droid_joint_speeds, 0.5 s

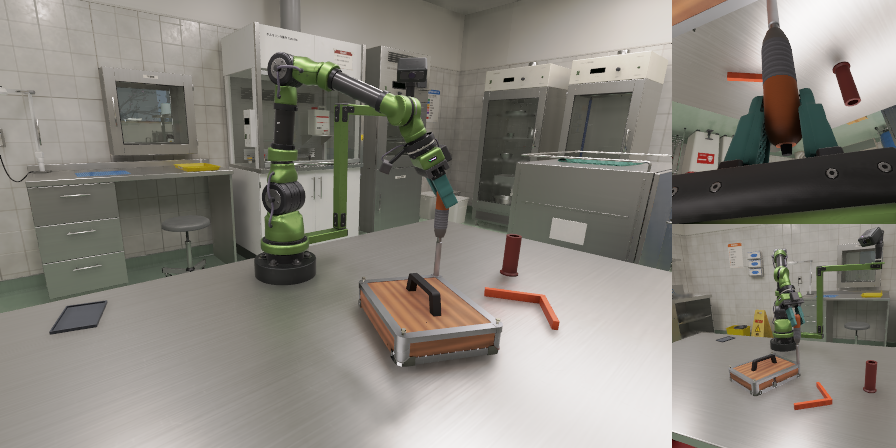R joints -19 -2 5 115 10 49 -57, 350 219 240, 29 41 -86, -81 58 1, 30. Camera 826 -476 386, -76 60 -25, 62 79 1

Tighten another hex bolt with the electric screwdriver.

[0.00, -0.01, 0.00, -0.03, -0.03, 0.04, 0.01, 0.79]
